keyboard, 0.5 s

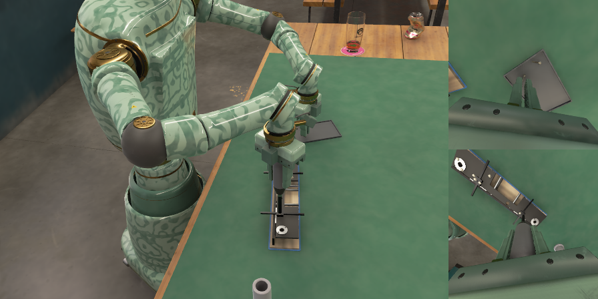R 74 690 746, 0 100 0, 70 0 -72, 33. L 194 829 1118, -1 100 -1, 63 1 78, 7. Base. Camera 856, -5 62 78, 100 9 0

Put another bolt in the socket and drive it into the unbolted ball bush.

R> f2 x32 L> f9 s1
